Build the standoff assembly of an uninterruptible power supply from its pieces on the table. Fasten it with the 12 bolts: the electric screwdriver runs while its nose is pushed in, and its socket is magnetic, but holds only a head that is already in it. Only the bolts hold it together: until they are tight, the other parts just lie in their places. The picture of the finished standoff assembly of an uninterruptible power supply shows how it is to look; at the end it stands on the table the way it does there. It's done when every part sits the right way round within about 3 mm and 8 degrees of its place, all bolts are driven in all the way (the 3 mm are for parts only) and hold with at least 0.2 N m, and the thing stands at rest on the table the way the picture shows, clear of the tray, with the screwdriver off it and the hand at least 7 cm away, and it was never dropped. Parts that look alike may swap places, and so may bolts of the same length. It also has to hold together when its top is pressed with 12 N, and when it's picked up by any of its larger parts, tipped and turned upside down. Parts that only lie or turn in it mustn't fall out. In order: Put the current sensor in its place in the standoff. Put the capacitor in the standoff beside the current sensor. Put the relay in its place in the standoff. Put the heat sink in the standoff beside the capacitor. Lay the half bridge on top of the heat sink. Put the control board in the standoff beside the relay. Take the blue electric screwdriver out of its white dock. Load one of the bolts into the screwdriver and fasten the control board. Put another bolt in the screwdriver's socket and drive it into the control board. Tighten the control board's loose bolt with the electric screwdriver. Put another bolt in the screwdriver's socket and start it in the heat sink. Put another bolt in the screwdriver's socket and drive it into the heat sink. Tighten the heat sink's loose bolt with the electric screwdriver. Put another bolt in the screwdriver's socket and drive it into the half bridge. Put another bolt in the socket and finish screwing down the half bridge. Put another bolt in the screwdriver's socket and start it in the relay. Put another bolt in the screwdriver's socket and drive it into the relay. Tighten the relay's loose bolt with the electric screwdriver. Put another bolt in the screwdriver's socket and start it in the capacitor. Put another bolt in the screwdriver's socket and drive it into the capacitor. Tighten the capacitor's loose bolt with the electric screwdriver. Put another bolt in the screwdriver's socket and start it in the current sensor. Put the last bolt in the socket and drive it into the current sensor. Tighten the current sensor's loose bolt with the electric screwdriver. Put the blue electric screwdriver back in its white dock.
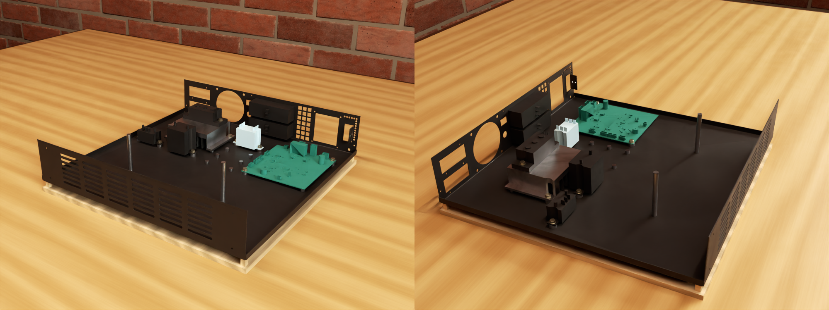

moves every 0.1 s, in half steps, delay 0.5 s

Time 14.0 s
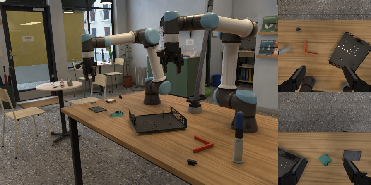C513 R416572649500600500437500578085 L541550560500600500437500578085

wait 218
L501504496
L501510491500498500500
L504520482500496500500
L506530470500494500500
L511546458500492500500
L513558447500490500500
L514568438500490500500
L515574433498488501500
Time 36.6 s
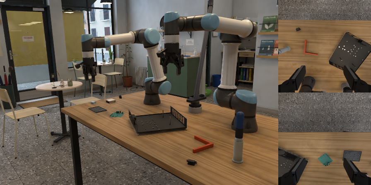C513 R416572649500600500437500578085 L542552559500600500436500577085

L515572435498488501500
L515570435498488501500
L515572433498488501500
L513572434498488501500
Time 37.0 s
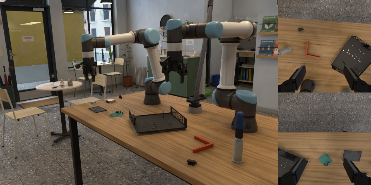C513 R416572649500600500437500578085 L544562548500600500431500573085

L515574433498488501500
L515572433498488501500
L515572433498488501500
L515572433498488501500
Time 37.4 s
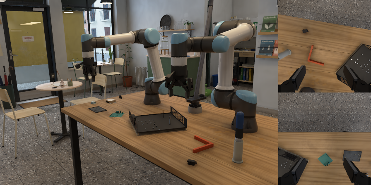C513 R416572649500600500437500578085 L547579534500600500425499566085

L514572436497488499500
L513574434499488498500
L511568441498490501500
L511566447498490501500
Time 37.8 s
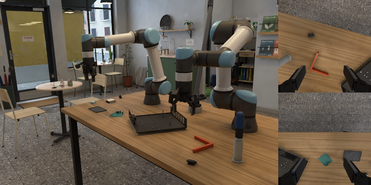C513 R416572649500600500437500578085 L551595519499600500419499559085

L509554461498492501500
L507546472
L503528484498498501500
L502516493
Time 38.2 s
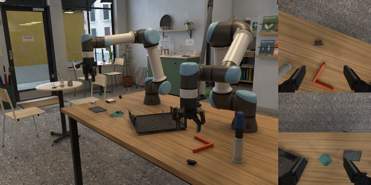C513 R416572649500600500437500578085 L554611504500600501414500551085

L501508497
hold
hold
hold
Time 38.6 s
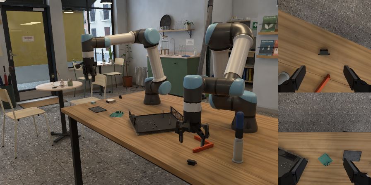C513 R416572649500600500437500578085 L556622497500600500412500547085

hold
hold
hold
hold
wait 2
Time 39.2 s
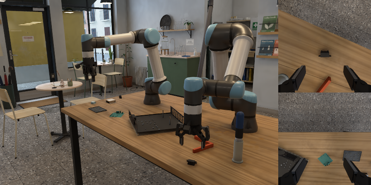C513 R416572649500600500437500578085 L556623496500600500412500547085

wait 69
L499502498504500499500
L497506497511500494492
L495512493521500488500
L494518489533500484490
L493522486541498479500
L491526482550498474491
L490528482557500469500
L490530482559500469493
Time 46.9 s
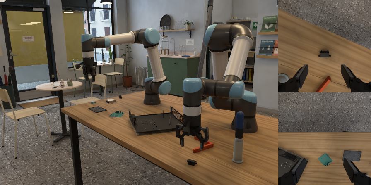C513 R416572649500600500437500578085 L555624496503600505412500547077

L491530486554500473500
L495528491547498477496
L498524494538498480500
L500518500527500486500
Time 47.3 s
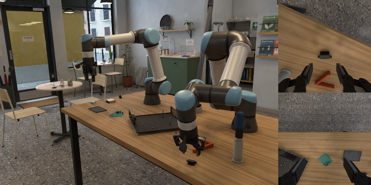C513 R416572649500600500437500578085 L554629492519591537411500546057

L499510504516500492500
L502510506
hold
hold
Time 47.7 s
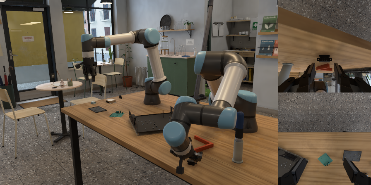C513 R416572649500600500437500578085 L552635489534566567411500546045

hold
hold
hold
hold
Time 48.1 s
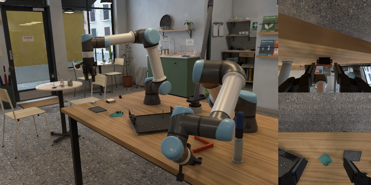C513 R416572649500600500437500578085 L552637490537558573411500545046

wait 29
L501502502
L502504506502502499500
L505506509
L506510511
L505508509
L503506508
L501502504
hold
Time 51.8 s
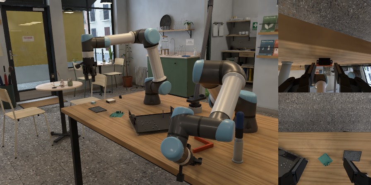C513 R416572649500600500437500578085 L553638490538557573411500546046

hold
L500500500499500498473
hold
hold
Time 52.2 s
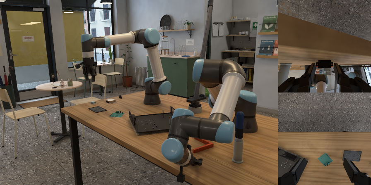C513 R416572649500600500437500578085 L554640492538557573411500546046

hold
hold
hold
hold
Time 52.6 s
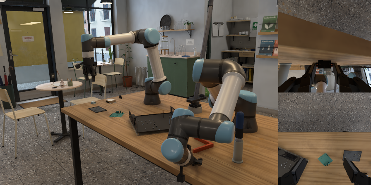C513 R416572649500600500437500578085 L554640493538557573411501546031

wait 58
L500498500
L500496500
L500490500
L499480504499500503500
L498474511498502507500
L494470525496502512500
L490472544491504518500
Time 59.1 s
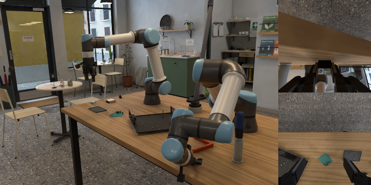C513 R416572649500600500437500578085 L554640493538557573411501546030

L484474563487506528500
L480480577483508536500
L478482588480510539500
L478484595477512542500
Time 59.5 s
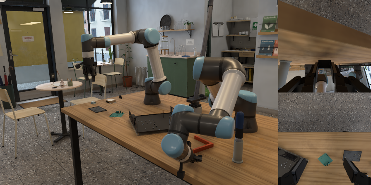C513 R416572649500600500437500578085 L553636494537558572412499547030

L478486595477512542500
L477486597474512541500
L476486595473514539500
L475484598473514539500
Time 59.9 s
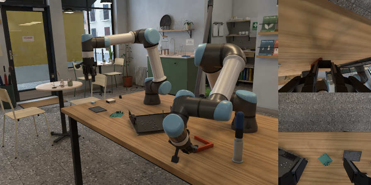C513 R416572649500600500437500578085 L550631507528570565416486552030

L476486600473514539500
L477486597473516537500
L477486597470516536500
L477486597470516536500
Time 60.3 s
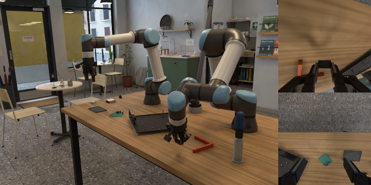C513 R416572649500600500437500578085 L545628529510586550428472563030

L477486597470516534500
L474484596469516532500
L474484596467516533500
L476486593466516531500
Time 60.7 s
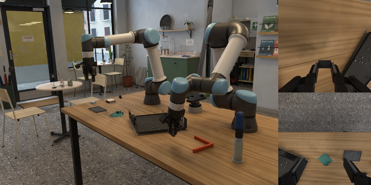C513 R416572649500600500437500578085 L540625550489594531445468577030

L477490586467514526500
L480494575472512523500
L484498558479508518500
L487502541485506512500
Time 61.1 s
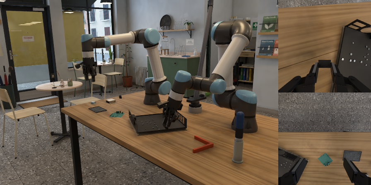C513 R416572649500600500437500578085 L535621572468594511463477590029

L493506522492504507500
L496508508
L497504503
hold
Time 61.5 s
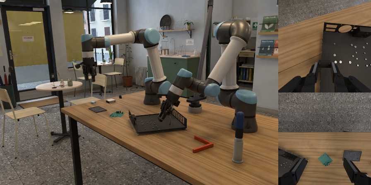C513 R416572649500600500437500578085 L530619591450586493476494597029

hold
hold
hold
hold
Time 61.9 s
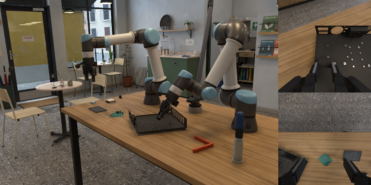C513 R416572649500600500437500578085 L528619597444582488480500598029

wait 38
L500502500
L500504500
L499508498
L499514498
L499522498
L499528498
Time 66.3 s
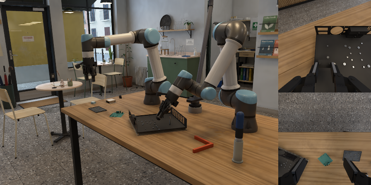C513 R416572649500600500437500578085 L528620597444582489480500598029

L499532498
L499534498
L499532498
L500526500
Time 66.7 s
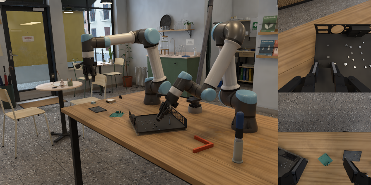C513 R416572649500600500437500578085 L528622597444582489480500598029

L500518500
L500512500
L500508500
hold
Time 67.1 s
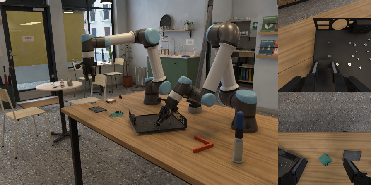C513 R416572649500600500437500578085 L528629596445582489480500598029

hold
hold
hold
hold
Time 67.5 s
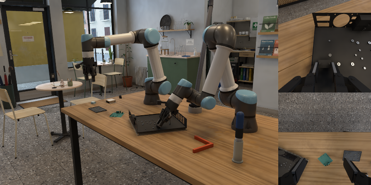C513 R416572649500600500437500578085 L528633596444582489480500598029

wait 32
L500502500500502500500
L500506500
L500506500
L500506500
L500506500
L500500500
hold
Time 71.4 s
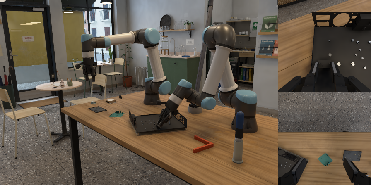C513 R416572649500600500437500578085 L528633596444582489480500598029

hold
hold
hold
hold
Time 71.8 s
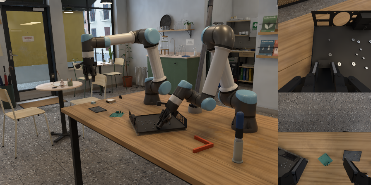C513 R416572649500600500437500578085 L528634596444582489480500598029

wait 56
L500500500500500500515
L500500500500500500509
hold
hold
hold
hold
hold
hold
hold
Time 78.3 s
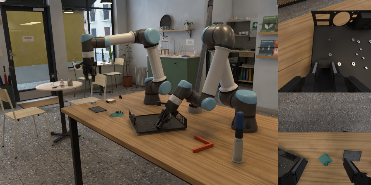C513 R416572649500600500437500578085 L528634596444582489480500598035

L502498499
L504494501
L509486501
L515480501500500500505
L528476490504496501500
L540476475508490497497
L549480459509486497500
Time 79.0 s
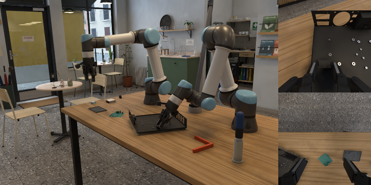C513 R416572649500600500437500578085 L528634596444582489480500598039

L559484445513482495503
L565488433514478493500
L568490423516474492505
L569492419516474492500
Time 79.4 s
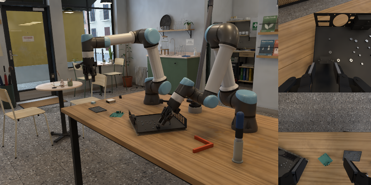C513 R416572649500600500437500578085 L532630596444582490479498598044

L567492419516474490503
L570492420516472490500
L571490424514472491503
L575492425514472491500
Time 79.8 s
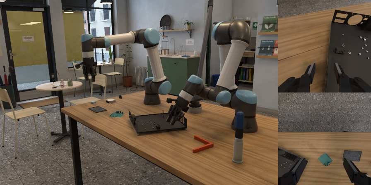C513 R416572649500600500437500578085 L544626584448585490467490594045

L578496432514472491504
L583496439513470489500
L588498444513470489503
L593500446513470489500
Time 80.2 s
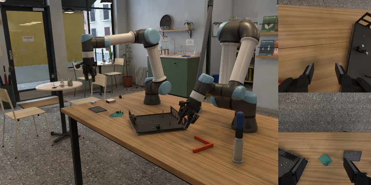C513 R416572649500600500437500578085 L559625567454588492448481583051

L596500447513468489504
L597500449513468489500
L595500450511470488503
L595498450511470488500
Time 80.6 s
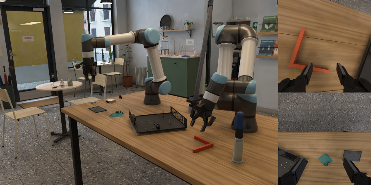C513 R416572649500600500437500578085 L577623552460591493431475568057

L597498449511468488503
L597498449511468488500
L597500449511468488504
L596500454509468488500
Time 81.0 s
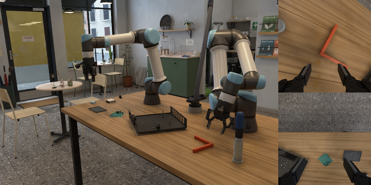C513 R416572649500600500437500578085 L598623540467594494416474547063

L598500459509468488503
L599500467509470488500
L601502473507470489503
L603500479505470490500
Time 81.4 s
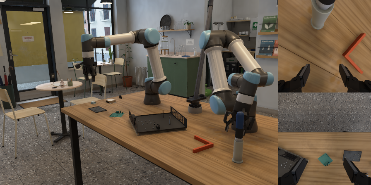C513 R416572649500600500437500578085 L618623529475597495405477523068

L607500484506470487504
L605498484506470487500
L606500482505470490500
L606500482504470488500
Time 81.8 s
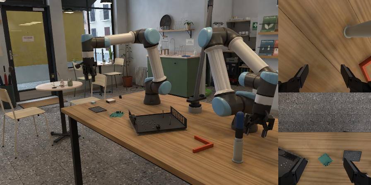C513 R416572649500600500437500578085 L640623521483598497402483499074

L598500485502470489504
L590500485502474489500
L576502488503478490500
L554502492502486493500
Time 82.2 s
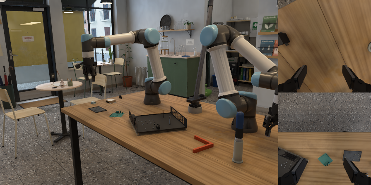C513 R416572649500600500437500578085 L662623517490599498404490476081

L535502496501490496500
L518498498
L506498498
hold
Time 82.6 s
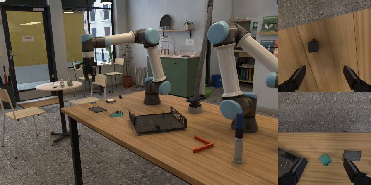C513 R416572649500600500437500578085 L684623513497600499411497455085

hold
hold
hold
hold
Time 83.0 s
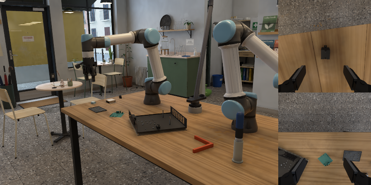C513 R416572649500600500437500578085 L693623512500600500415500447085

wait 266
L500502500500500500496
L501504497
L501506496500500500482
L502508493500502500500
L502514493500502500487
L504518492500502500500
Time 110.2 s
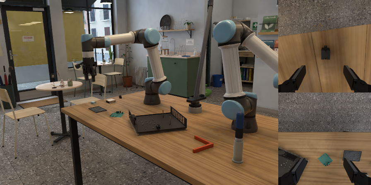C513 R416572649500600500437500578085 L693623512500600500415500448085

L502520493500502500493
L502520493500502500500
L501516496
L499510498
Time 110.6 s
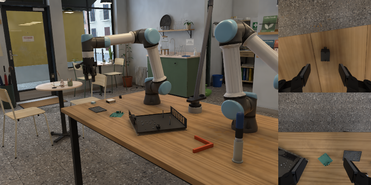C513 R416572649500600500437500578085 L693625511500600500414500448059

L500506500
hold
L500500500500500500503
hold
